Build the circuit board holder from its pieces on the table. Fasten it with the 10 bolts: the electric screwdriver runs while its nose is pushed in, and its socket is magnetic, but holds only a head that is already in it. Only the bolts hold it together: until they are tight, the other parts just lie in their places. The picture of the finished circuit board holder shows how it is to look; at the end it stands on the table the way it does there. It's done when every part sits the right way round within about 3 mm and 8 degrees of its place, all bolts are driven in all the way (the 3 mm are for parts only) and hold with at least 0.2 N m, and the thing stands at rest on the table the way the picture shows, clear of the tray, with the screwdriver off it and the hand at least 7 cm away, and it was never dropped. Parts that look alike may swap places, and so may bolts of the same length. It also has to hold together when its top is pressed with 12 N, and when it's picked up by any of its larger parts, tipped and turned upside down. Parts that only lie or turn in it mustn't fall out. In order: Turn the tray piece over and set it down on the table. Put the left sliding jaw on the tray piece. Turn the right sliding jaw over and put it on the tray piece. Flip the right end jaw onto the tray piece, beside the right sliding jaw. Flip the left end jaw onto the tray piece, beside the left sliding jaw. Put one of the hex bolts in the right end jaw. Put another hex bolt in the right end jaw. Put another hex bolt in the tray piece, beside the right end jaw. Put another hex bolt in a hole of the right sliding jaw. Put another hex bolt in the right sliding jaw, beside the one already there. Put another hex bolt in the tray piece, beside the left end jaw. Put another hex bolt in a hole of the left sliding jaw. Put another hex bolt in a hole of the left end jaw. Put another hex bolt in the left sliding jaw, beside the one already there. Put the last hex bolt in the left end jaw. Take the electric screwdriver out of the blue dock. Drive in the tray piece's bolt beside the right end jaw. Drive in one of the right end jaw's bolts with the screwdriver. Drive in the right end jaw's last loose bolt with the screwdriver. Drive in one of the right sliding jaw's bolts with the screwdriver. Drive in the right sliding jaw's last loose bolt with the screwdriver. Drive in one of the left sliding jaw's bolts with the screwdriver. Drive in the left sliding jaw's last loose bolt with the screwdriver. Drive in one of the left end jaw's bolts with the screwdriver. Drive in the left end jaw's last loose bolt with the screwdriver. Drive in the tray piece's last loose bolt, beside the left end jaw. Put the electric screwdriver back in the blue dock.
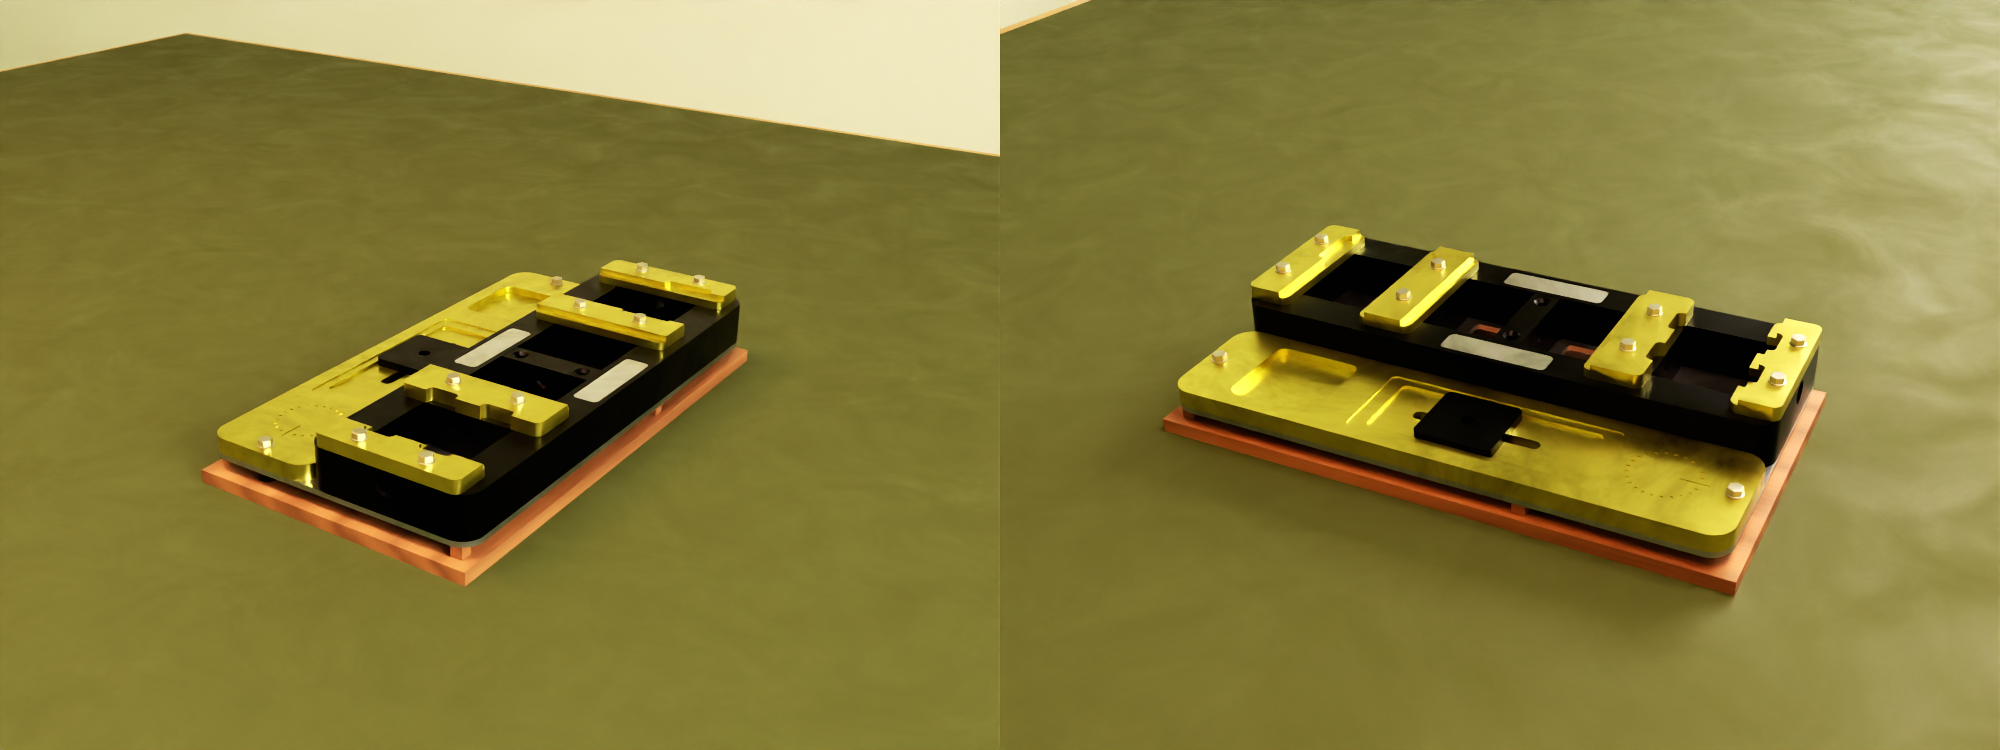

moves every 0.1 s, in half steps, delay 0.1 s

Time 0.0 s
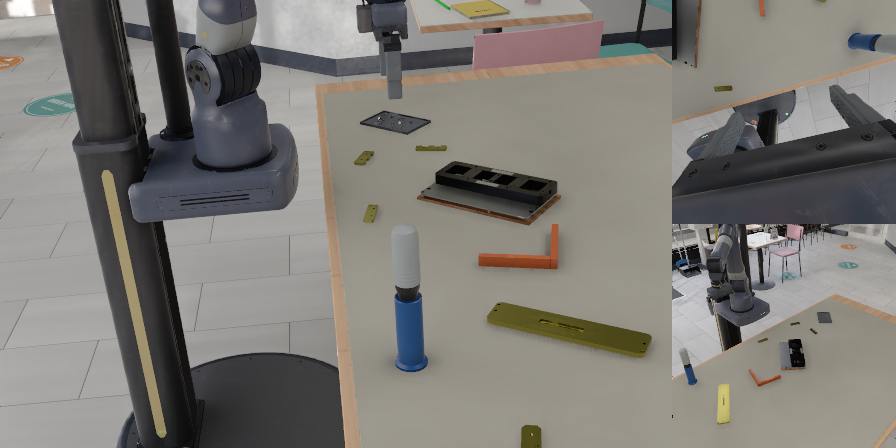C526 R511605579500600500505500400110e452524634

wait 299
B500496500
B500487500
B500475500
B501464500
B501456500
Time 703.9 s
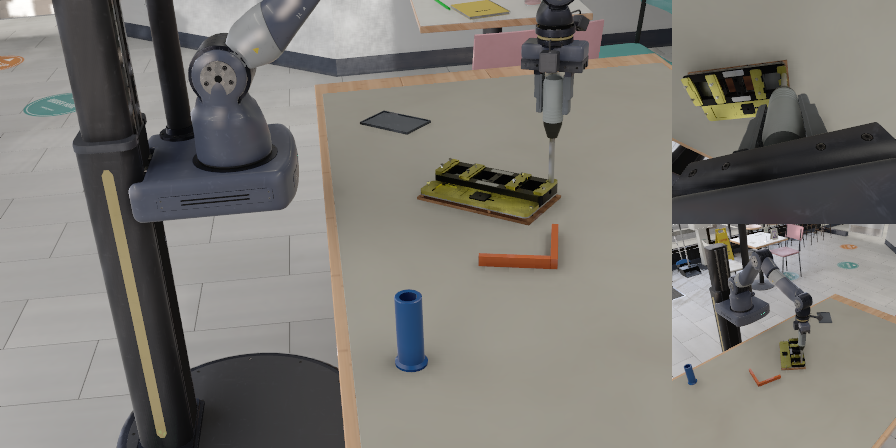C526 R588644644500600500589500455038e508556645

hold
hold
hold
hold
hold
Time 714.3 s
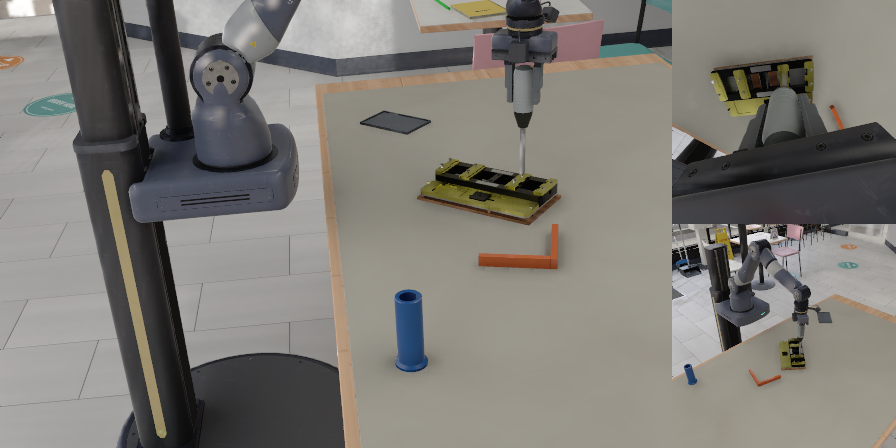C526 R575641653500600500589500455038e499546649

hold
hold
hold
hold
hold
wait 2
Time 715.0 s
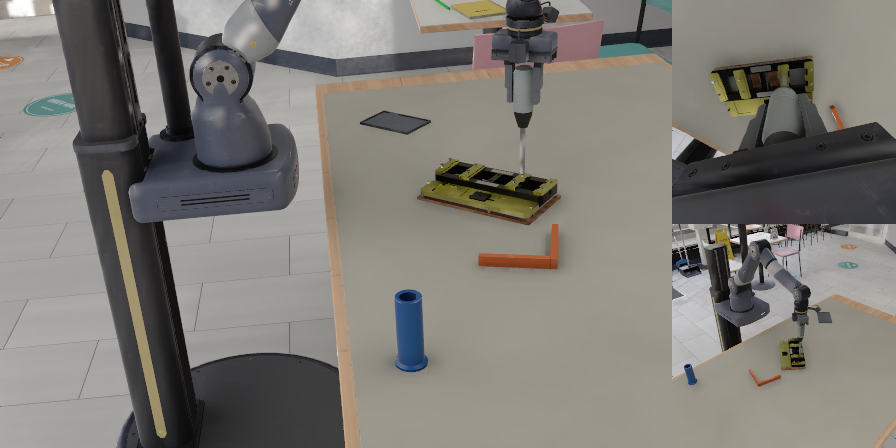C526 R575641653500600500589500455038e499546649

R498498499
R498494499
R498492499
R498492499
R498492499
R498494499
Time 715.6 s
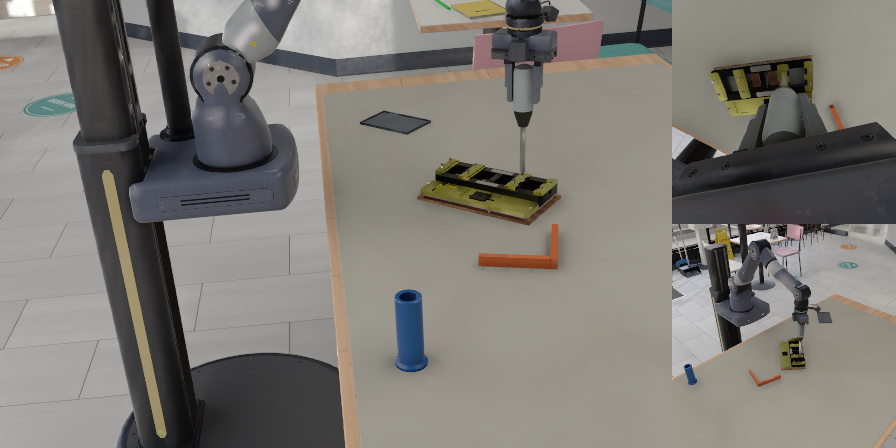C526 R575641653500600500589500455038e499546650

R498496499
R498498499
R498500499
hold
R498498499
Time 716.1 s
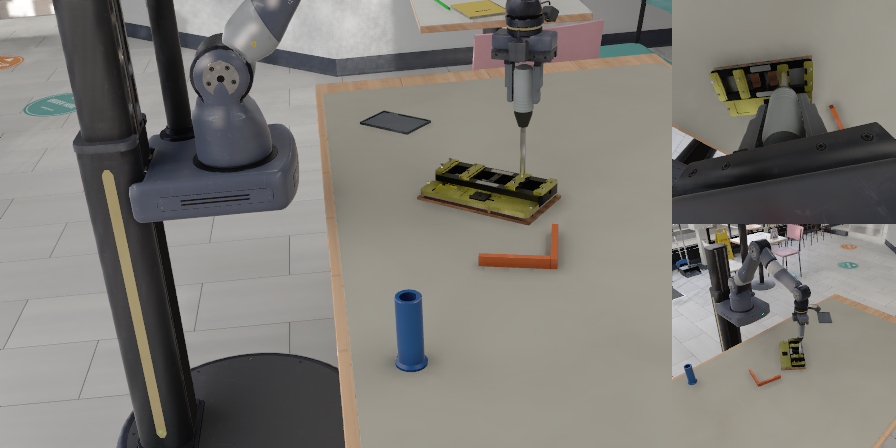C526 R575641653500600500589500455038e499546650

R498498499
hold
R498498499
hold
hold
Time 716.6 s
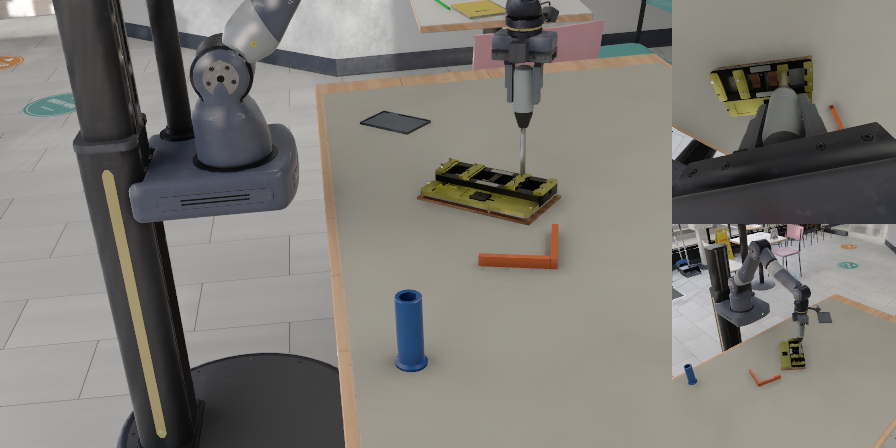C526 R576641653500600500589500455038e499546650

hold
hold
hold
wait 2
R498500499
R496502500
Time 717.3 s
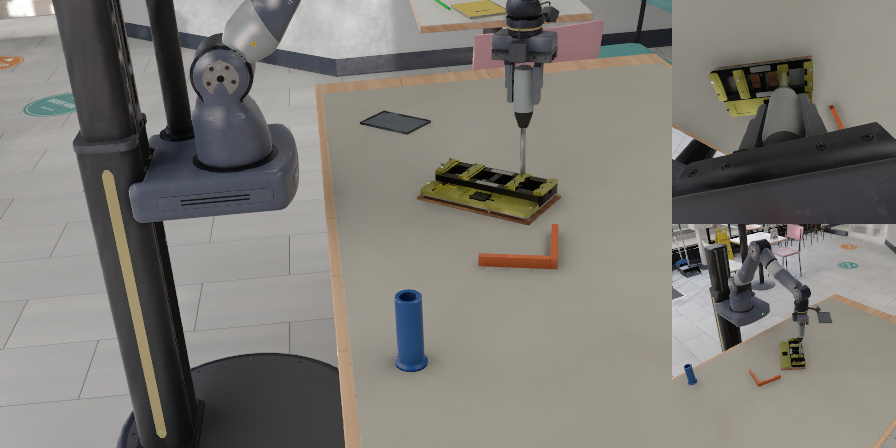C526 R576641653500600500589500455038e499546650

R496506500
R497508501
R497510501
R497512501
R498510499
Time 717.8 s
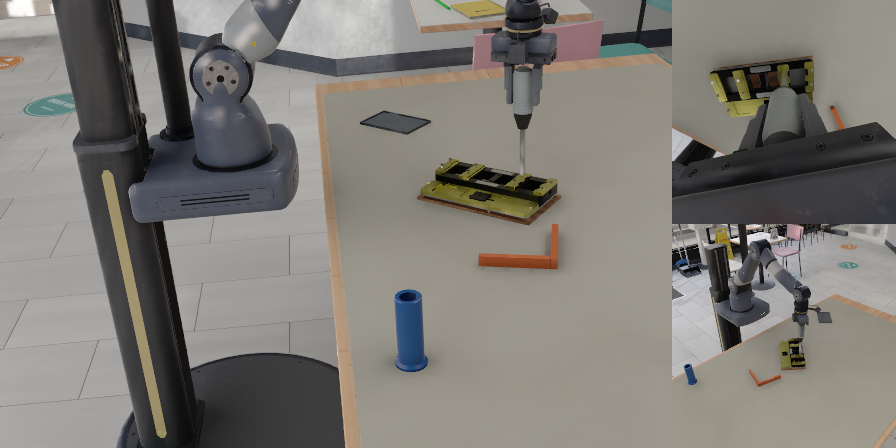C526 R575642653500600500589500455038e499546650

R498510499
hold
R498506499
hold
hold
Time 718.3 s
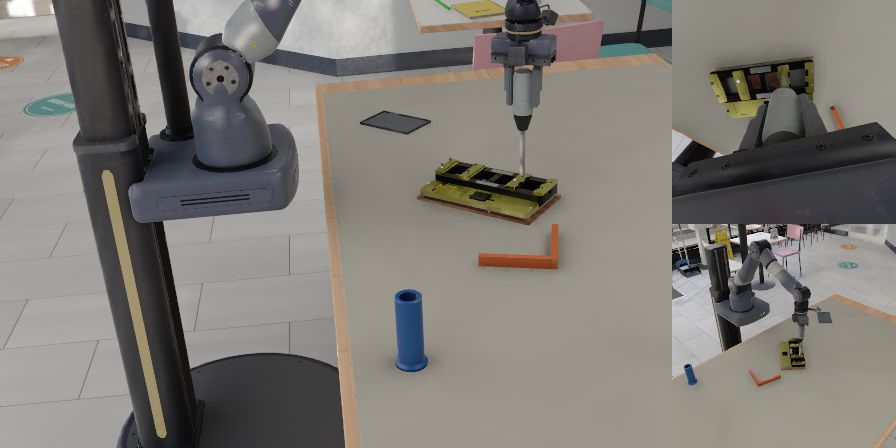C526 R575643653500600500589500455038e499547650

hold
R498508499
hold
hold
hold
